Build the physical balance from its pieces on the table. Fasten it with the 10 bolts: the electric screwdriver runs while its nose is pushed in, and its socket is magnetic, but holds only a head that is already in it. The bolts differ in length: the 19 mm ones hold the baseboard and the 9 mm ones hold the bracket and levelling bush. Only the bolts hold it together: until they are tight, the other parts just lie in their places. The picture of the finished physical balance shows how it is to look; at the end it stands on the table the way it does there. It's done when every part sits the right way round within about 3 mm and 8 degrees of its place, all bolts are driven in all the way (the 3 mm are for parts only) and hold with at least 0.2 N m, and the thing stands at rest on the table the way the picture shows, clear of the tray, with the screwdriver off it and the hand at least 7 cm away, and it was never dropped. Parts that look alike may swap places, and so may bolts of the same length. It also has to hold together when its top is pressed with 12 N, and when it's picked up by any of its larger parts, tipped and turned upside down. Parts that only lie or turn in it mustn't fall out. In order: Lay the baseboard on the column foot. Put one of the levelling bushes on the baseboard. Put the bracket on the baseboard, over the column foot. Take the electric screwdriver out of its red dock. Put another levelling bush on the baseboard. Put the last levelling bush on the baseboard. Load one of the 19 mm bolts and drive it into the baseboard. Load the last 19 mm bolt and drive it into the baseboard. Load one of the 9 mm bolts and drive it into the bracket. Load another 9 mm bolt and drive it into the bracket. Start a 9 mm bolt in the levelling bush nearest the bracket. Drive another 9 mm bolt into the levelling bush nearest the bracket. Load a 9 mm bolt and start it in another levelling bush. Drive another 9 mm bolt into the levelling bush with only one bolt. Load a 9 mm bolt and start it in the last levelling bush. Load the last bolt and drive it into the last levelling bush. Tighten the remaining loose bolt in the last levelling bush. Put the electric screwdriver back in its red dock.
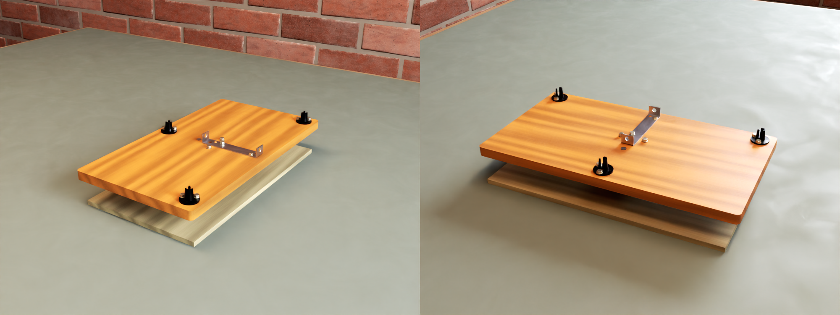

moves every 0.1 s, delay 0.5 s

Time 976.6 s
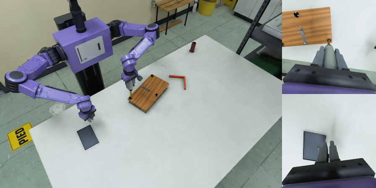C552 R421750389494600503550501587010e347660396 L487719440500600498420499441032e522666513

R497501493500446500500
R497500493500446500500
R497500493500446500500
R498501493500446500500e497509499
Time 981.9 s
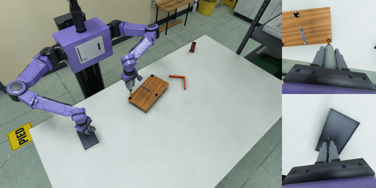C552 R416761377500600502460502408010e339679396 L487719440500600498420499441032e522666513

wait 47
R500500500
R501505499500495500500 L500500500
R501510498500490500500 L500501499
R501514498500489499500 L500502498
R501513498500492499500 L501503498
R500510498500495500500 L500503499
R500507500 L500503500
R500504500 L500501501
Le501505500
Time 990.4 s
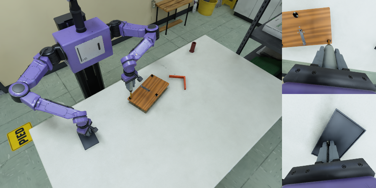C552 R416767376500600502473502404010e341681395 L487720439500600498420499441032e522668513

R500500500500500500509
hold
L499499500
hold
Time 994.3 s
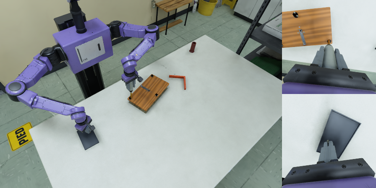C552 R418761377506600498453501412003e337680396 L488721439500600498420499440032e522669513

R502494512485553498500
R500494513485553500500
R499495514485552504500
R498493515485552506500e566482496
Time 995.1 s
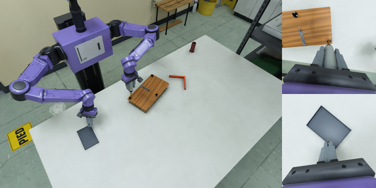C552 R421757385488590458404501528003e350674394 L487722439500600498420499440032e522668513

R499492525495553515500e552489519
R501492525497554515500
R503492526500554515500e533501515
R505492527502554515500
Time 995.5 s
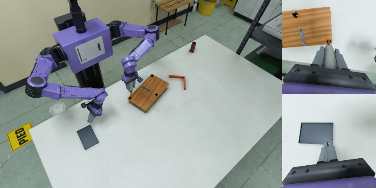C552 R418754390451579464441500581003e375666396 L488722439500600498420499441032e522669513

R506493529505553514500e514509505
R508493529507553513500
R511492528509553512500
R514492526511553511500e480510488
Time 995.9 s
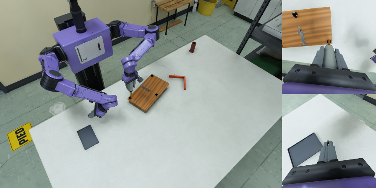C552 R417752399426568496495500600003e389663401 L488722439500600498420499441032e522669513

R516492524513553508500
R517492521515554506500
R519492519516554504500
R522493516516554502500
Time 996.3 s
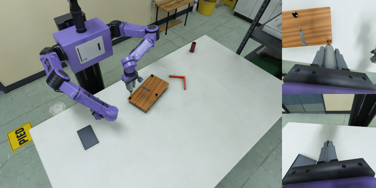C552 R419748412434551555564500577003e395665403 L488722439500600498420499441032e522669513

R525492513516554499500
R526492509515554496500
R525492506514553494500
R522493503512550493500
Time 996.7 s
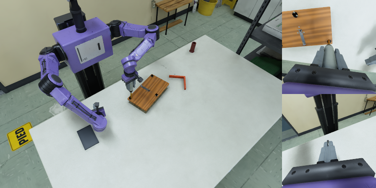C552 R424746420472536589595499530003e386668398 L488722439500600498420499440032e522669513

R518495501509541494500
R513496499506531495500
R507498499503518497500
R503499499501509498500
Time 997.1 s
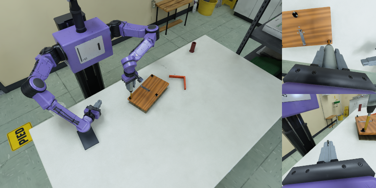C552 R434743426534517592594499465003e366668394 L488722439500600498420499440032e522669513

R501500499
hold
hold
hold
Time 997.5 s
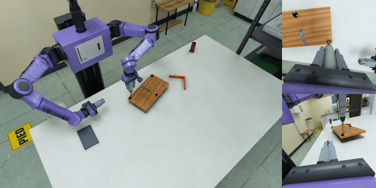C552 R442740427575503566566499425003e345673395 L487722439500600498420499441032e522669513

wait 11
L500502500
L500504500
L500505500
hold
L501504500
hold
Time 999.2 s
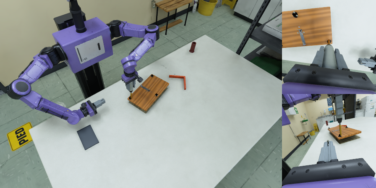C552 R442740427577503564564499423003e344674395 L488722439500600498420499441032e522669513

hold
hold
hold
hold
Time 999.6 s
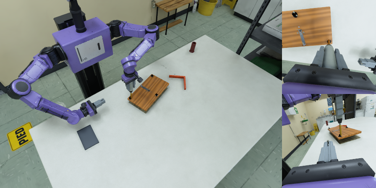C552 R442740427577503564564499423003e344674395 L487722439500600498420499440032e522669513

hold
hold
L500501500
L500499500
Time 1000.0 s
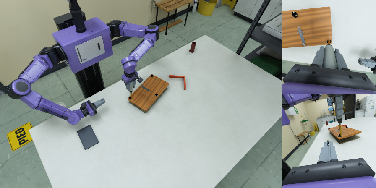C552 R442740427577503564564499423003e344674395 L488722439500600498420499440032e522669513

hold
hold
hold
hold
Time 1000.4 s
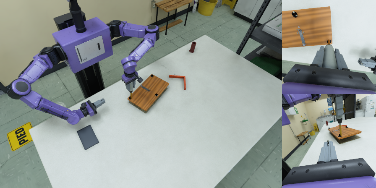C552 R442740427577503564564499423003e344674395 L488722439500600498420499440032e522669513

hold
hold
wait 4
L500501500500497500500
L501500500500495500500
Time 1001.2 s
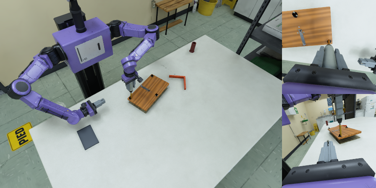C552 R442740427577503564564499423003e344674395 L487722439500600498420499441032e522669513

L501498500500495500500
L501495500
L500490500
L500486500
L499487500
L499492500
L500496500
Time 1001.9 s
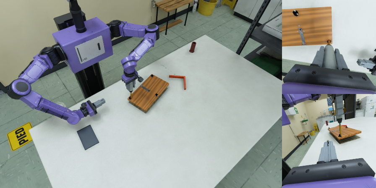C552 R442740427577503564564499423003e344674395 L487722439500600498422499437032e522668513

hold
hold
hold
hold
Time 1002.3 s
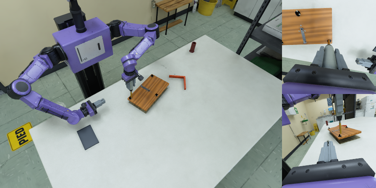C552 R442740427577503564564499423003e344674395 L487718439500600498423499436032e522665513

hold
hold
hold
hold
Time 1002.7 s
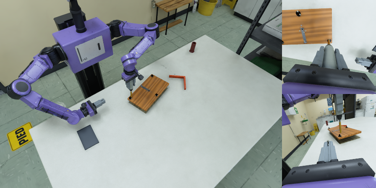C552 R442740427577503564564499423003e344674395 L488718439500600498423499436032e522665513

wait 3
L498498500
L490495498
L480490495
L466485491500501500500e487491480
L455481488500502500500
L448478487
L446476486499502500500
L445476486e470481469
L446476486499502500500
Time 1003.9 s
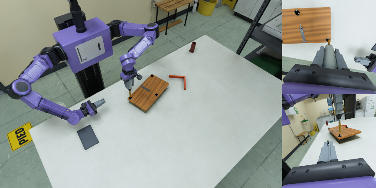C552 R442740427577503564564499423003e344674395 L485716439500600498423499436032e520664512

L449476486500502500500
L454478488
L463482491e473490483
L474488494499501500500
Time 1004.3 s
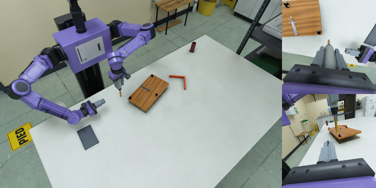C552 R442740427577503564564499423003e343674395 L465708433501600498421499438032e510656499

L486494497
hold
hold
hold
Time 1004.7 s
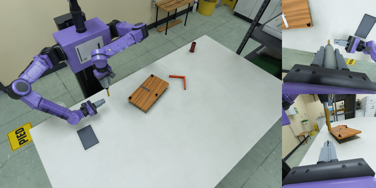C552 R442740427577503564564499423003e344674395 L449701429501600498420500440032e500651491

hold
hold
hold
hold
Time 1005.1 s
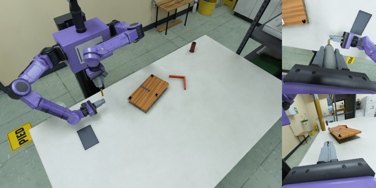C552 R442740427577503564564499423003e343674395 L442698427501600498420499441032e495650488

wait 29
L500499500
L500504499
L500511498
L500516497
L500516497
L500512498
L500508499
L500506500
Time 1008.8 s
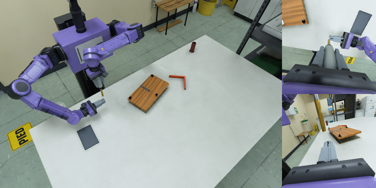C552 R442740427577503564564499423003e343674395 L442700427501600498420499441032e495651488

L500506500
R500499500500500500509 L500506500
L500507500
hold
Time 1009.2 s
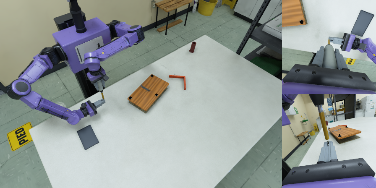C552 R442740427577503564564499423003e343674395 L442705426501600498420499440032e495653487

L501504501
hold
hold
L501503501
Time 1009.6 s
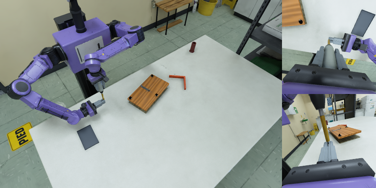C552 R442741427577504564564499423003e343674395 L442707425501600498420499440032e495654487

hold
L500502501500500500500
hold
hold
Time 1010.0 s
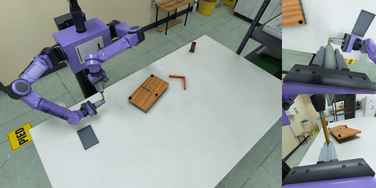C552 R442741427577503564564499423003e343674395 L442707426501600497420499440032e496654487

L499502500
L499502501
L500502501
L501501502
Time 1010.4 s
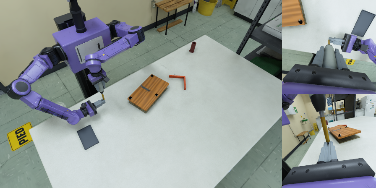C552 R442741427577504564564499423003e343674395 L442707426501600498420499440032e496654487

L501500501
L500499501
L500499501
L499499501
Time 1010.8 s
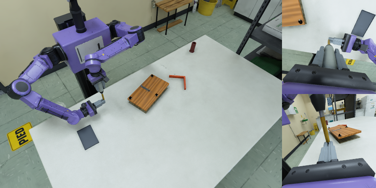C552 R442741427577504564564499423003e343674395 L442707426501600497420499440032e496654487

hold
hold
hold
hold
